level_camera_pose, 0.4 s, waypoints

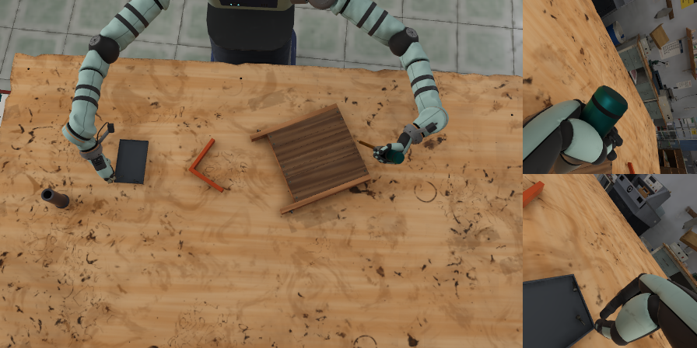R -462 1417 361, 0 100 0, 37 0 -93, 0, tips 13 31 103, 14 45 104, 5 37 58. L 339 1283 391, -98 -19 -10, 4 -60 80, 0, tips 12 -46 98, 18 -39 102, 4 -30 97. Base. Camera 1466, 1 97 25, 100 -1 0
R385854340500600500537500407000t500500500i500500500m500500500 L585821348402481490504440580000t500500500i500500500m500500500 B500500500

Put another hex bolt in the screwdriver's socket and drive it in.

R384854340501600500536499407000m500500501 L585823348402482491504439580000t506489495i498509495m499502499
